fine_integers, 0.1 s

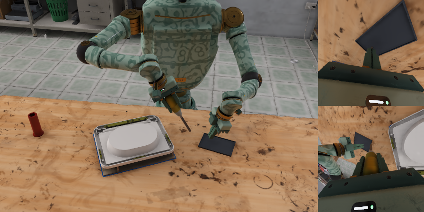R 509 -65 211, 9 49 -87, 11 -87 -48, 33. L 505 102 47, -9 -28 -96, 97 18 -14, 2. Base. Camera 1461 -178 937, -80 4 -60, 5 100 0
50909,-6534,21116,-26284,-1174,-1509,3305,50453,10188,4653,19023,23235,-4193,184,0,0,0

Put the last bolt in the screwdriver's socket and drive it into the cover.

50885,-6539,21235,-26282,-1171,-1520,0,50578,9632,4681,16036,25432,-5008,21,0,-2,5
